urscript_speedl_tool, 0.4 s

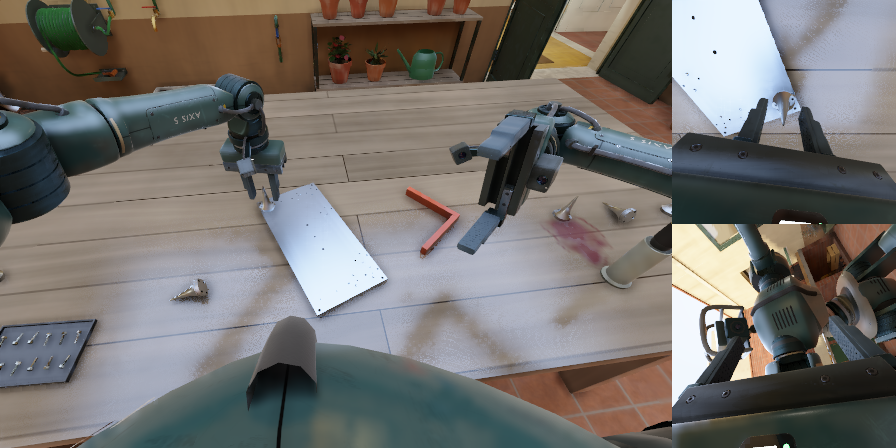R 153 218 224, -68 -6 -73, 10 98 -17, 110. L -154 430 467, 1 100 0, -99 1 10, 41. Base. Camera 483, 0 75 66, 100 0 0

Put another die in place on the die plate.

speedl(in_tool([0.000, 0.000, 0.000, 0.00, 0.00, 0.00]), a=5) # right
rq_move(0) # right
speedl(in_tool([0.000, 0.001, -0.103, 0.00, 0.00, 0.00]), a=5) # left
rq_move(160) # left
set_base([0.000, 0.000, 0.000])
